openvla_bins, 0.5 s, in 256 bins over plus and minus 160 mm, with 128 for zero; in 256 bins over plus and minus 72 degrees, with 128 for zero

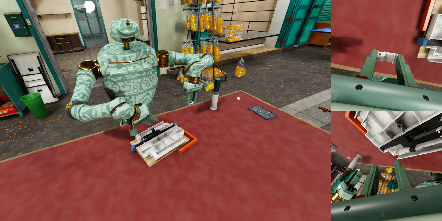R -67 52 743, 54 29 79, -79 50 35, 29. L 154 -55 911, -4 88 48, -86 22 -47, 35. Base. Camera 598, -5 -83 -55

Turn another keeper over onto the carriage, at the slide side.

155 119 89 193 149 121 75 78 141 51 82 106 168 57 128 128 128
